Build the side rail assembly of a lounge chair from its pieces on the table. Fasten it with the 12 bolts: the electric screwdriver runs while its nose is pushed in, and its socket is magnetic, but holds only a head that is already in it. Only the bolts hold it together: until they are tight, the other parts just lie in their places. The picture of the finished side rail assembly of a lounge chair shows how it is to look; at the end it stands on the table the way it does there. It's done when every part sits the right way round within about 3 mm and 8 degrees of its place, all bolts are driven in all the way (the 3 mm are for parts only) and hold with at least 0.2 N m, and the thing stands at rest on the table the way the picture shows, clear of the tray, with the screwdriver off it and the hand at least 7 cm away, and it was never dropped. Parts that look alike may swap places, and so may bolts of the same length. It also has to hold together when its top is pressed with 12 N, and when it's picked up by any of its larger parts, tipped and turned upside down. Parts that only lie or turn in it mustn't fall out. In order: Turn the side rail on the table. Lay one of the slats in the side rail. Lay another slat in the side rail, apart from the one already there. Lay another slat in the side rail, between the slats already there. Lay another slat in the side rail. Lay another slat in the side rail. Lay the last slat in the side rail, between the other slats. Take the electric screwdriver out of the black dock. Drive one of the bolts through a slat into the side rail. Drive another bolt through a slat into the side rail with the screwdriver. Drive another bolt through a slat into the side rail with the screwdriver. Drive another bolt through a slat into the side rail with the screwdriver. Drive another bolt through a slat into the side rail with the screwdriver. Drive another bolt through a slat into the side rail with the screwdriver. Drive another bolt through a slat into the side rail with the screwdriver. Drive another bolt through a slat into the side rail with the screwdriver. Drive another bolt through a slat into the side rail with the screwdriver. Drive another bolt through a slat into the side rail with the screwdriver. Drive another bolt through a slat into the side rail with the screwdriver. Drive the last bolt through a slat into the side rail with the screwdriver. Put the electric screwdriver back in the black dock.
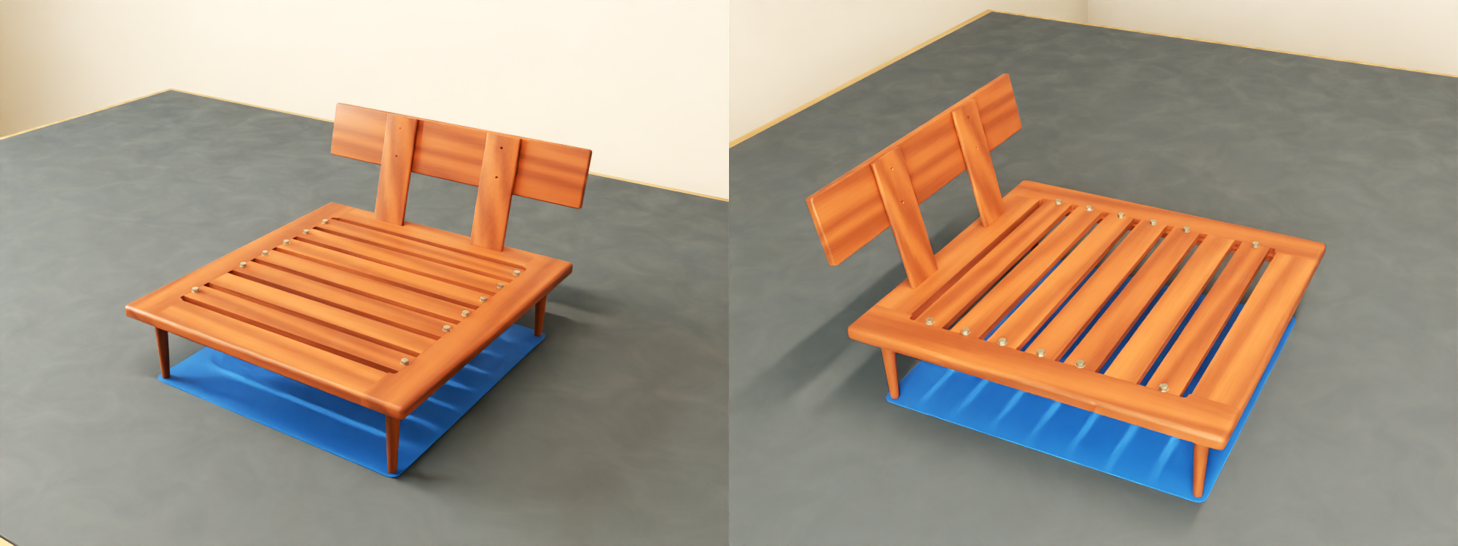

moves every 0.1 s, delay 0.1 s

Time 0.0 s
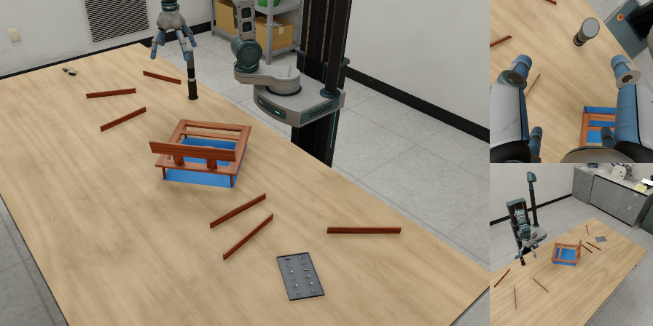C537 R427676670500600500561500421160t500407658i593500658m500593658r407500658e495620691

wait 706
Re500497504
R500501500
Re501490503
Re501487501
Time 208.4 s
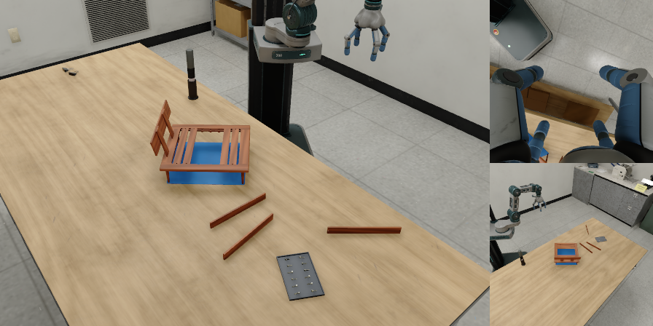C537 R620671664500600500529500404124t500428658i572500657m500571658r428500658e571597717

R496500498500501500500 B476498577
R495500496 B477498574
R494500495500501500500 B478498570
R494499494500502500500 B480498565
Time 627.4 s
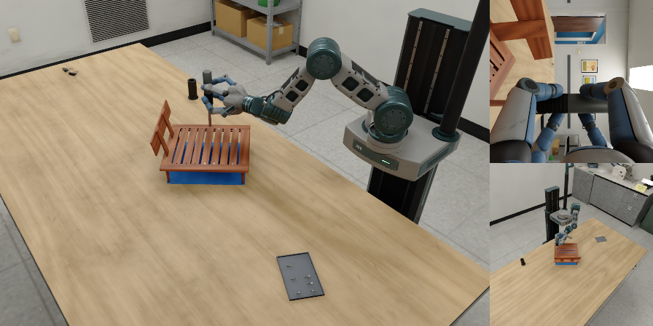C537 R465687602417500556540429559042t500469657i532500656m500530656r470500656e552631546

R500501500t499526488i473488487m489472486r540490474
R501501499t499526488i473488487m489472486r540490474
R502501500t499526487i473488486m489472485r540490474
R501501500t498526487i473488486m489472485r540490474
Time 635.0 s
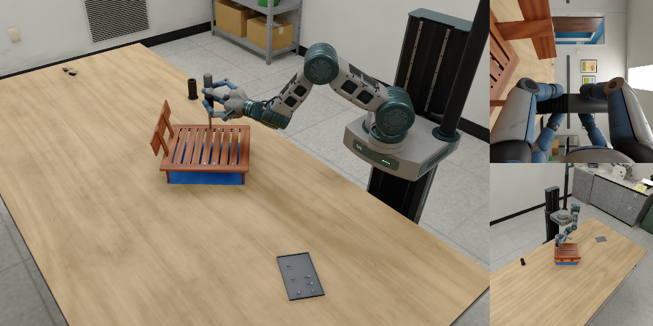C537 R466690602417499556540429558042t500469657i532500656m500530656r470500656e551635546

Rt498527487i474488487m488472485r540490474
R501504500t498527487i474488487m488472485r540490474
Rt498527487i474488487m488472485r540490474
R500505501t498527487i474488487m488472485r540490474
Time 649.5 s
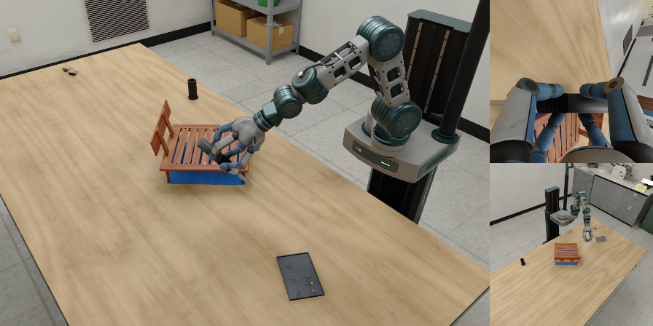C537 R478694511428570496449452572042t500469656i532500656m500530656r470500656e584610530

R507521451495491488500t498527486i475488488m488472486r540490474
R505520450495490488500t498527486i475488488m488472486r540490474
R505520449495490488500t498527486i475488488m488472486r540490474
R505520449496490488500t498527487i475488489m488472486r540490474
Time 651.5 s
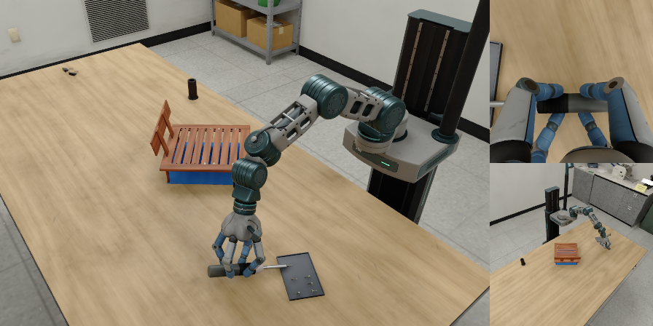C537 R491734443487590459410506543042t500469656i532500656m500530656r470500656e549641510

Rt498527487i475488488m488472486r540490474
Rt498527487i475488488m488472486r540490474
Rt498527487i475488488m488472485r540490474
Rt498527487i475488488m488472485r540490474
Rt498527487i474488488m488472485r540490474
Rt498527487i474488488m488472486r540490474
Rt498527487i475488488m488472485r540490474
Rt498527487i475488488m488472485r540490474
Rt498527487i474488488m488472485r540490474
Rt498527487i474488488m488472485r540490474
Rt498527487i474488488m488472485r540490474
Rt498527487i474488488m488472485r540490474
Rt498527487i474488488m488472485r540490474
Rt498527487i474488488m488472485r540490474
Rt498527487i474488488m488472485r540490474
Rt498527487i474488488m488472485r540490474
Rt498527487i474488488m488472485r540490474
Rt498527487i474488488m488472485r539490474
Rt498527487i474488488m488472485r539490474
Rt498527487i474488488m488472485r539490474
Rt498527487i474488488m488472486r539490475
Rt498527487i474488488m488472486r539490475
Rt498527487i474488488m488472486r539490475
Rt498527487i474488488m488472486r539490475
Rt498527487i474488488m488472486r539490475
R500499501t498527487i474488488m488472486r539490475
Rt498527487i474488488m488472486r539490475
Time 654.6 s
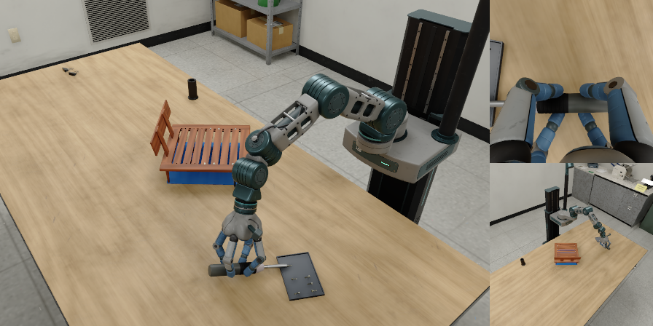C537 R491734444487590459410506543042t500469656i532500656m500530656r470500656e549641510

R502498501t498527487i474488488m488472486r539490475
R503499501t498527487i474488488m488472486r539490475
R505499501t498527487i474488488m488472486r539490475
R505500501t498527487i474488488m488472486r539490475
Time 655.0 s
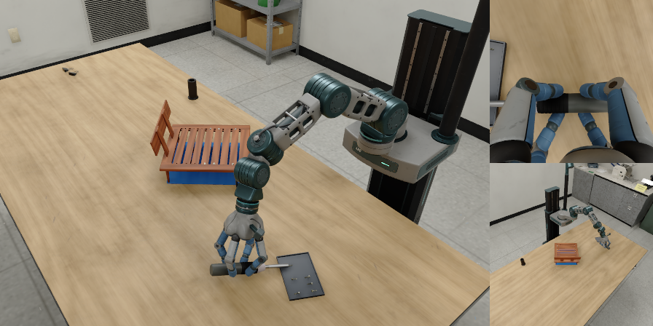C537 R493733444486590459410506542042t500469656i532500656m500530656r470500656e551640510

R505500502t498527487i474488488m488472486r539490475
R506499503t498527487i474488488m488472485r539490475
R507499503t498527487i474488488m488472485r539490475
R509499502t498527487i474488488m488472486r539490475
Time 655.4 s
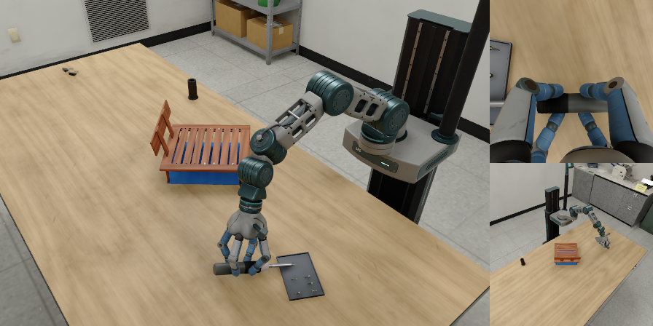C537 R495734445486590459410506543042t500469656i532500656m500530656r470500656e553638510

R509500501t498527487i474488488m488472486r539490475
R508499502t498527487i474488487m488472485r539490475
R508500503t498527487i474488487m488472485r539490475
R508499503t498527487i474488487m488472485r539490475
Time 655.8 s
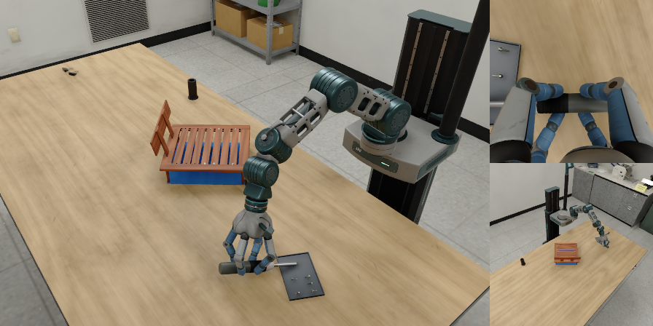C537 R498734446486590458410506543042t500469656i532500656m500530656r470500656e554637510

R508499502t498527487i474488487m488472485r539490475
R507498502t498527487i474488487m488472485r539490475
R508499503t498527487i474488487m488472485r539490475
R508499503t498527487i474488487m488472485r539490475
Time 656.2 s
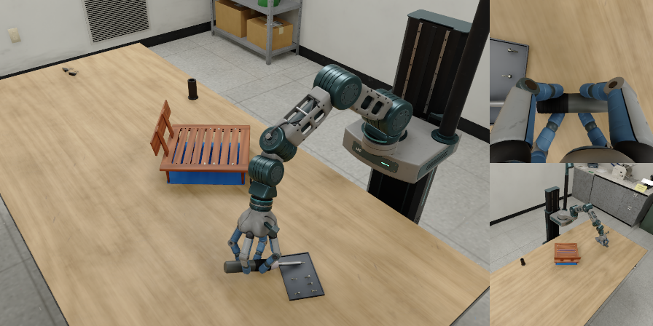C537 R502734447486590459410506543042t500469656i532500656m500530656r470500656e557634510

R508499503t498527487i474488487m488472485r539490475
R507499502t498527487i474488487m488472485r539490475
R505499502t498527487i474488487m488472485r539490475
R503499501t498527487i474488487m488472485r539490475
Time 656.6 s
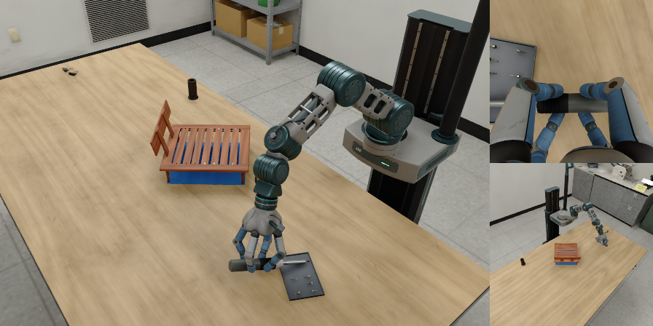C537 R505733448486590458410506543042t500469656i532500656m500530656r470500656e559633510

R502498501t498527487i474488487m488472485r539490475
Rt498527487i474488487m488472485r539490475
R501499500t498527487i474488487m488472485r539490475
R501500500501500500500t498527487i474488487m488472485r539490475
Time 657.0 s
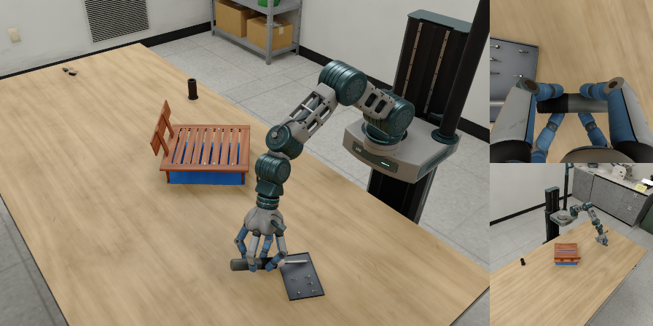C537 R505733448486590459410505543042t500469656i532500656m500530656r470500656e560632510

R501500500504501501500t498527487i474488487m488472485r539490475
R501499500505501501500t498527487i474488487m488472485r539490475
R501499500497499499500t498527487i474488487m488472485r539490475
R499500501490497498500t498527487i474488487m488472485r539490475
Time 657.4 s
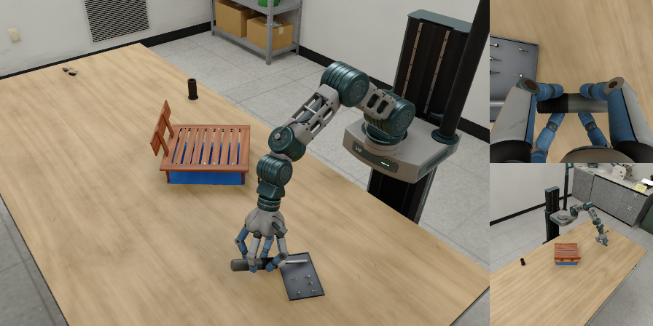C537 R506733448485591462410503543042t500469656i532500656m500530656r470500656e561632509

R498500502493499499500t498527487i474488487m488472485r539490475
R500499500500501500500t498527487i474488487m488472485r539490475
R501498498t498527487i474488487m488472485r539490475
R499496500501500501500t498527487i474488487m488472485r539490475
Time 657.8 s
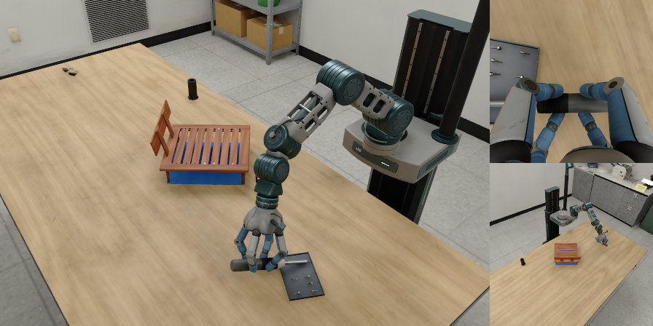C537 R506734447487589456410508542042t500469656i532500656m500530656r470500656e559632511

R498495501t498527487i474488487m488472485r539490475
R499493500t498527487i474488487m488472485r539490475
R500493500t498527487i474488487m488472485r539490475
R499493501t498527487i474488487m488472485r539490475
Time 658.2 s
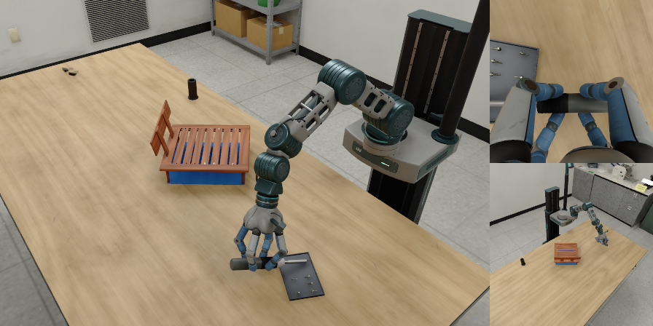C537 R505732447487589457409507542042t500469656i532500656m500530656r470500656e559631511

Rt498527487i474488487m488472485r539490475
Rt498527487i474488487m488472485r539490475
Rt498527487i474488487m488472485r539490475
Rt498527487i474488487m488472485r539490475
Rt498527487i474488487m488472485r539490475
Rt498527487i474488487m488472485r539490475
Rt498527487i474488487m488472485r539490475
Rt498527487i474488487m488472485r539490475
Rt498527487i474488487m488472485r539490475
Rt498527487i474488487m488472485r539490475
Rt498527487i474488487m488472485r539490475
Rt498527487i474488487m488472485r539490475
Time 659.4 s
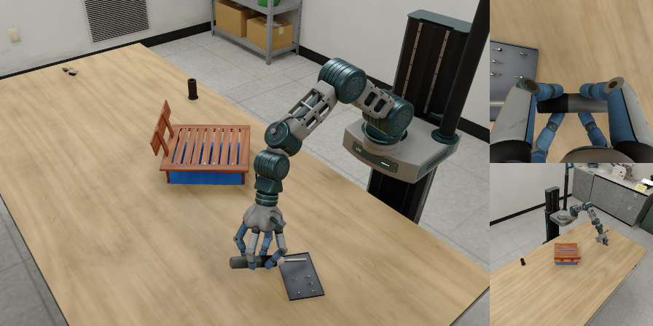C537 R505731448486589457409507542042t500469656i532500656m500530656r470500656e560631512

Rt498527487i474488487m488472485r539490475
Rt498527487i474488487m488472485r539490475
Rt498527487i474488487m488472485r539490475
Rt498527487i474488487m488472485r539490475
Rt498527487i474488487m488472485r539490475
Rt498527487i474488487m488472485r539490475
Rt498527487i474488487m488472485r539490475
Rt498527487i474488487m488472485r539490475
Rt498527487i474488487m488472485r539490475
Rt498527487i474488487m488472485r539490475
Rt498527487i474488487m488472485r539490475
Rt498527487i474488487m488472485r539490475
Rt498527487i474488487m488472485r539490475
Rt498527487i474488487m488472485r539490475
Rt498527487i474488487m488472485r539490475
Rt498527487i474488487m488472485r539490475
Rt498527487i474488487m488472485r539490475
Rt498527487i474488487m488472485r539490475
R501494501t498527487i474488487m488472485r539490475
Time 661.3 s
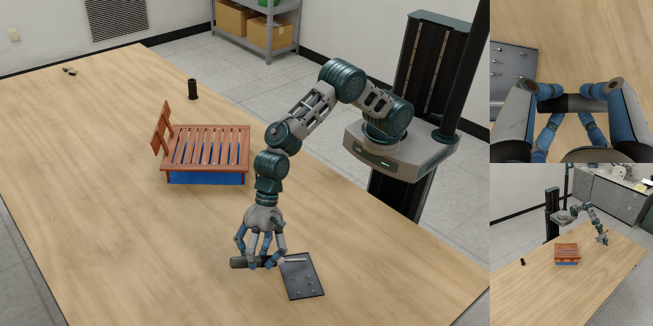C537 R505731448486589457409507542042t500469656i532500656m500530656r470500656e560631512

R501486503t498527487i474488487m488472485r539490475
R497479510501502503500t498527487i474488487m488472485r539490475
R491475520502505507500t498527487i474488487m488472485r539490475
R486474530502507511500t498527487i474488487m488472485r539490475
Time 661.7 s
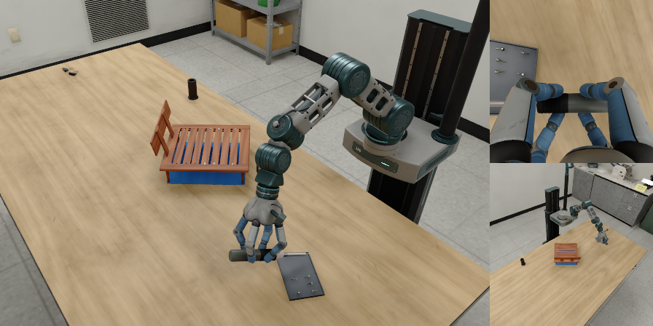C537 R503723452481589458411502545042t500469656i532500656m500530656r470500656e564626514

R483475539503509514500t498527487i474488487m488472485r539490475
R479476543504510516500t498527487i474488487m488472485r539490475
R477477544504510517500t498527487i474488487m488472485r539490475
R477478545503510517500t498527487i474488487m488472485r539490475
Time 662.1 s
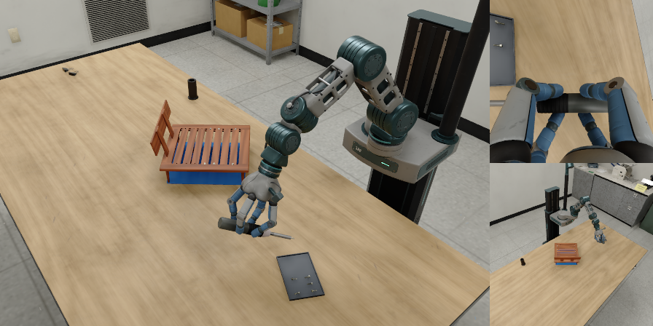C537 R494714469456583466419480556042t500469656i532500656m500530656r470500656e574617520

R479478546503511517500t498527487i474488487m488472485r539490475
R480477545504511518500t498527487i474488487m488472485r539490475
R480478543504511518500t498527487i474488487m488472485r539490475
R478478543504510517500t498527487i474488487m488472485r539490475
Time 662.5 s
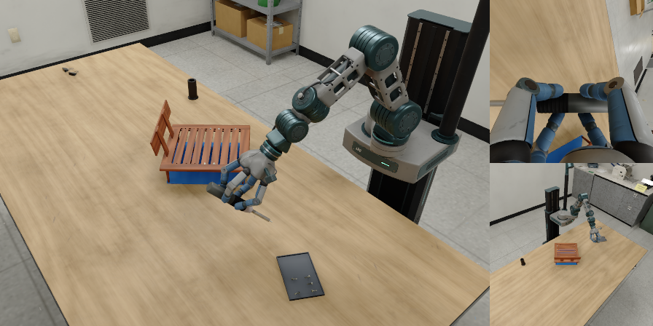C537 R485704488432570478437459566042t500469656i532500656m500530656r470500656e581613524

R479478544503510517500t498527487i474488487m488472485r539490475
R480478545503511517500t498527487i474488487m488472485r539490475
R481478544503511517500t498527487i474488487m488472485r539490475e503503501
R481478544503511517500t498527487i474488487m488472485r539490475
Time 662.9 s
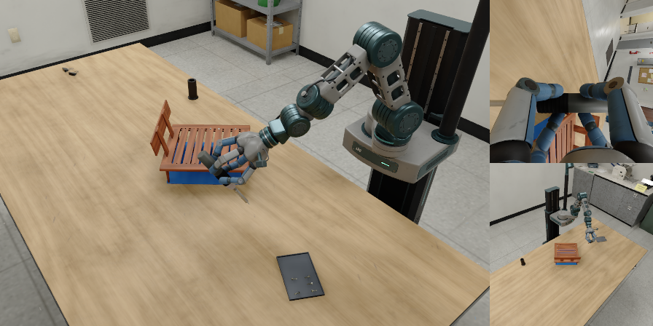C537 R475695507415552492459443571042t500469656i532500656m500530656r470500656e583613526

R482478545503511517500t498527487i474488487m488472485r539490475
R480478545504511517500t498527487i474488487m488472485r539490475
R478478545504510517500t498527487i474488487m488472485r539490475
R477478544503510518500t498527487i474488487m488472485r539490475
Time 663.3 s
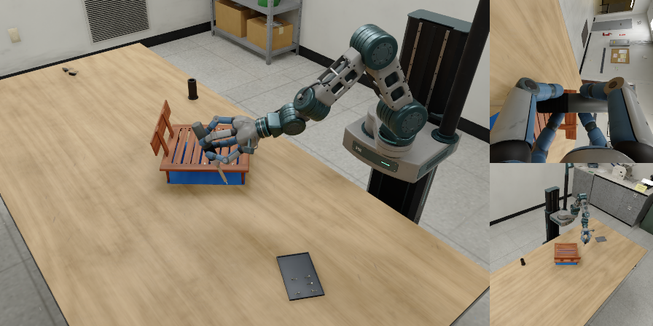C537 R468686524406532506482433572042t500469656i532500656m500530656r470500656e580614527

R476480545503510517500t498527487i474488487m488472485r539490475
R477488542503510516500t498527487i474488487m488472485r539490475
R480497537502509515500t498527487i474488487m488472485r539490475
R486507527502507511500t498527487i474488487m488472485r539490475
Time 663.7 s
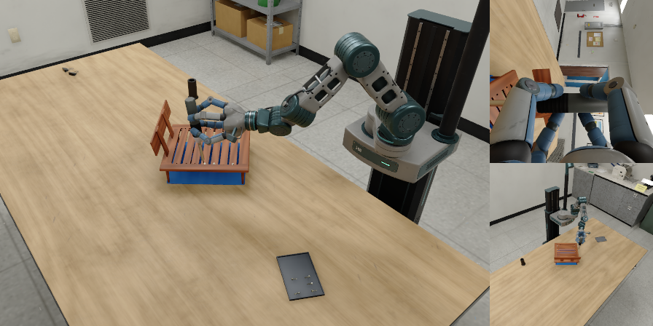C537 R458679543403509521509429570042t500469656i532500656m500530656r470500656e571620528

R492513517502504507500t498527487i474488487m488472485r539490475
R497515508501502504500t498527487i474488487m488472485r539490475
R499514502t498527487i474488487m488472485r539490475
R500509499t498527487i474488487m488472485r539490475
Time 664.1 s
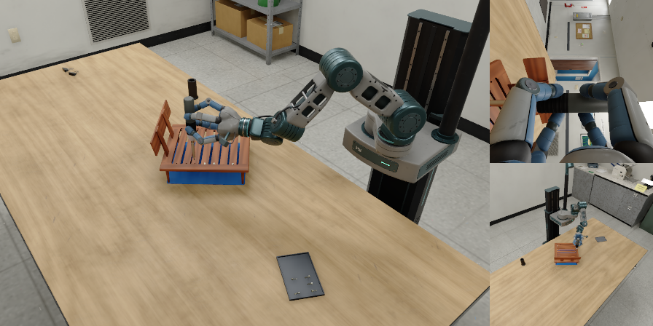C537 R455685549403499526519429568042t500469656i532500656m500530656r470500656e561632527

Rt498527487i474488487m488472485r539490475
Rt498527487i474488487m488472485r539490475
Rt498527487i474488487m488472485r539490475
Rt498527487i473488487m488472485r539490475
Rt498527487i473488487m488472485r539490475
Rt498527487i473488487m488472485r539490475
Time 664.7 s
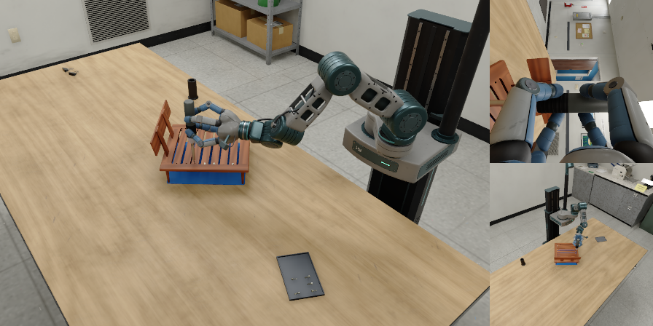C537 R455686549403499526519429568042t500469656i532500656m500530656r470500656e560633527

Rt498527487i474488487m488472485r539490475
Rt498527487i473488487m488472485r539490475
Rt498527487i473488487m488472485r539490475
Rt498527487i473488487m488472486r539490476
Rt498527487i473488487m488472486r539490476
Rt498527487i473488487m488472485r539490475
Rt498527487i473488487m488472485r539490475
Rt498527487i473488487m488472486r539490476
Rt498527487i473488487m488472486r539490476
Rt498527487i473488487m488472486r539490476
Rt498527487i473488487m488472485r539490475
Rt498527487i473488487m488472485r539490475
Rt498527487i473488487m488472486r539490476
Rt498527487i473488487m488472486r539490476
Rt498527487i473488487m488472486r539490476
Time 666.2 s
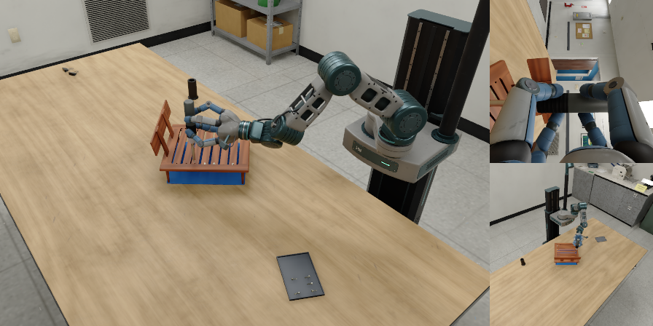C537 R455686549403499526519429568042t500469656i532500656m500530656r470500656e560633527

Rt498527487i473488486m488472485r539490475
Rt498527487i473488486m488472485r539490475
Rt498527487i473488487m488472486r539490476
Rt498527487i473488487m488472486r539490476
Rt498527487i473488487m488472486r539490476
Rt498527487i473488486m488472485r539490475
Rt498527487i473488486m488472485r539490475
R501499500t498527487i473488487m488472486r539490476
R502500499t498527487i473488487m488472486r539490476
R502500499t498527487i473488487m488472486r539490476
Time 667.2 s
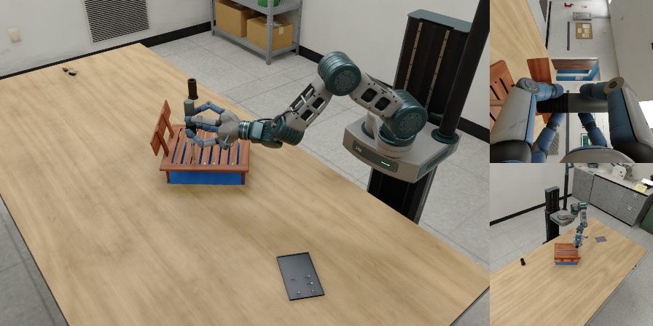C537 R455686549403499526519429568042t500469656i532500656m500530656r470500656e561633526

R502500500t498527487i473488486m488472485r539490475
R501500501t498527487i473488486m488472485r539490475
R501501500t498527487i473488487m488472485r539490476
Rt498527487i473488487m488472486r539490476
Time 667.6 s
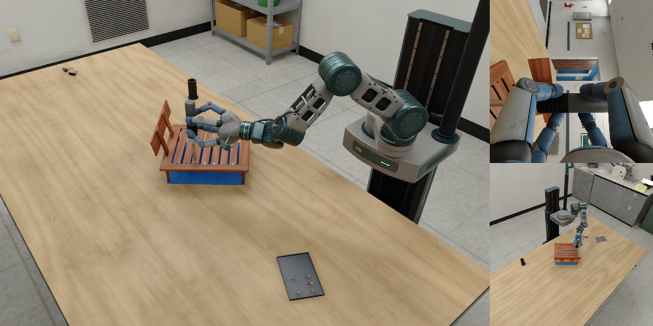C537 R456686549403499526519429568042t500469656i532500656m500530656r470500656e561634526

R500500500t498527487i473488487m488472486r539490476
R500500501t498527487i473488486m488472485r539490475
Rt498527487i473488486m488472485r539490475
R500501500t498527487i473488487m488472485r539490476
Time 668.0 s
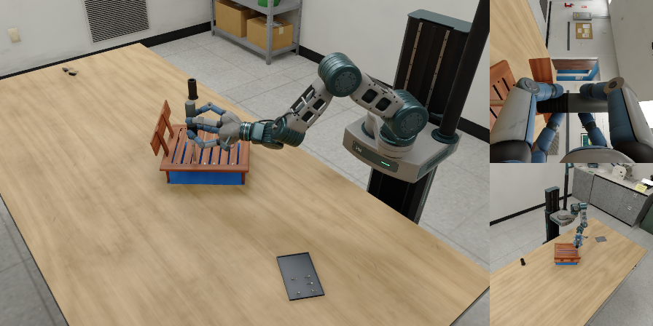C537 R456687549403499526519429568042t500469656i532500656m500530656r470500656e560634526

Rt498527487i473488487m488472485r539490476
R501501500t498527487i473488487m488472486r539490476
R502500500t498527487i473488486m488472485r539490475
R502501500t498527487i473488486m488472485r539490475
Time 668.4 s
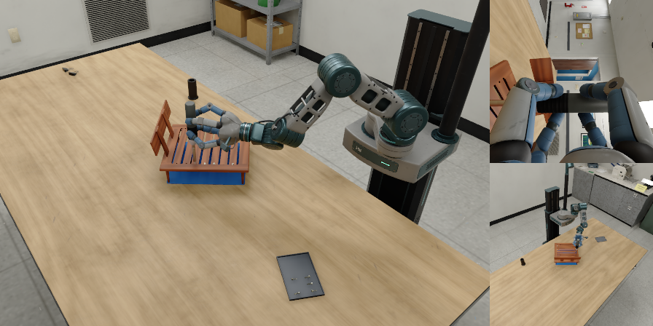C537 R456687549403499526519429568042t500469656i532500656m500530656r470500656e560634526

R501501500t498527487i473488487m488472485r539490476
R501502500t498527487i473488487m488472485r539490476
R502502500t498527487i473488486m488472485r539490475
R501501501t498527487i473488486m488472485r539490475
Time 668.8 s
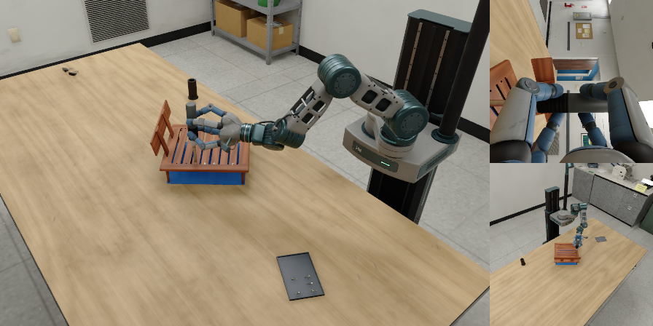C537 R457688549403499526519429568042t500469656i532500656m500530656r470500656e560635526

R499500501t498527487i473488487m488472486r539490476
R498500500t498527487i473488487m488472486r539490476
R500500498t498527487i473488487m488472485r539490476
Rt498527487i473488486m488472485r539490475
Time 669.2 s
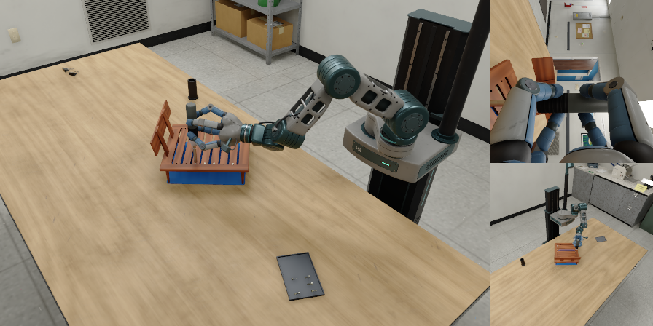C537 R456688549403499526519429568042t500469656i532500656m500530656r470500656e560635526

R501500502t498527487i473488487m488472486r539490476
R500500502t498527487i473488487m488472486r539490476
R499500500t498527487i473488487m488472486r539490476
Rt498527487i473488487m488472485r539490476
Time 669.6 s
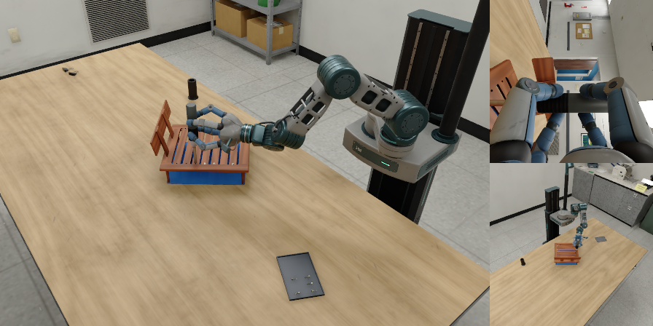C537 R456689549403499526519429568042t500469656i532500656m500530656r470500656e560635526

R500501500t498527487i473488486m488472485r539490475
Rt498527487i473488486m488472485r539490475
R500499500t498527487i473488486m488472485r539490475
Rt498527487i473488487m488472485r539490476
R500500500t498527487i473488487m488472486r539490476
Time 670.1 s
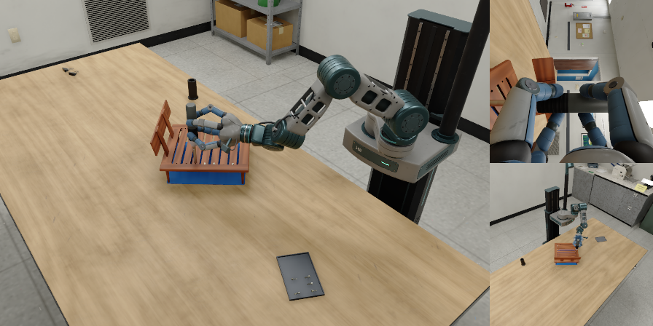C537 R456689549403499526519429568042t500469656i532500656m500530656r470500656e560635526

Rt498527487i473488486m488472485r539490475
Rt498527487i473488486m488472485r539490475
Rt498527487i473488486m488472485r539490475
Rt498527487i473488486m488472485r539490475
Rt498527487i473488486m488472485r539490475
Rt498527487i473488486m488472485r539490475
Rt498527487i473488486m488472485r539490475
Rt498527487i473488486m488472485r539490475
Rt498527487i473488486m488472485r539490475
Rt498527487i473488486m488472485r539490475
Rt498527487i473488486m488472485r539490475
Rt498527487i473488486m488472485r539490475
Rt498527487i473488486m488472485r539490475
Rt498527487i473488486m488472485r539490475
Rt498527487i473488486m488472485r539490475
Rt498527487i473488486m488472485r539490475
Rt498527487i473488486m488472485r539490475
Rt498527487i473488486m488472485r539490475
Rt498527487i473488486m488472485r539490475
Rt498527487i473488486m488472485r539490475
Rt498527487i473488486m488472485r539490475
Rt498527487i473488486m488472485r539490475
Rt498527487i473488486m488472485r539490475
Rt498527487i473488486m488472485r539490475
Rt498527487i473488486m488472485r539490475
Rt498527487i473488486m488472485r539490475
Rt498527487i473488486m488472485r539490475
R500501500t498527487i473488486m488472485r539490475
R500502500t498527487i473488486m488472485r539490475
R500503500t498527487i473488486m488472485r539490475
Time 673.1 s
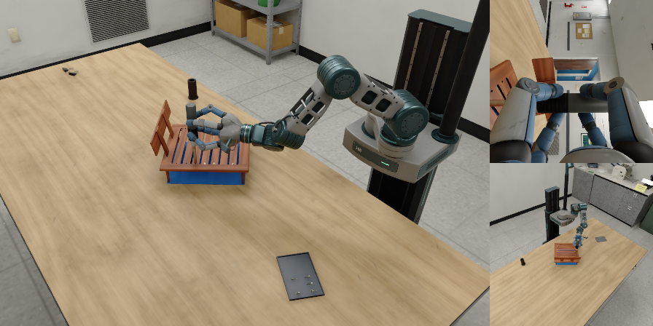C537 R456689549403499526519429568042t500469656i532500656m500530656r470500656e560636526

R500504500t498527487i473488486m488472485r539490475
Rt498527487i473488486m488472485r539490475
Rt498527487i473488486m488472485r539490475
R500504500t498527487i473488486m488472485r539490475
